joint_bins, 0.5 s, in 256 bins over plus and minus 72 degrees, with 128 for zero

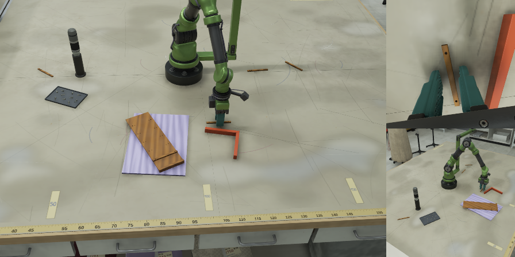R joints -18 27 2 121 -11 36 102, 330 121 12, 0 1 -100, 100 0 0, 26. Camera 1506 -98 1079, -73 7 -68, 8 100 2

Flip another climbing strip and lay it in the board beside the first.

128 128 128 128 128 128 128 10
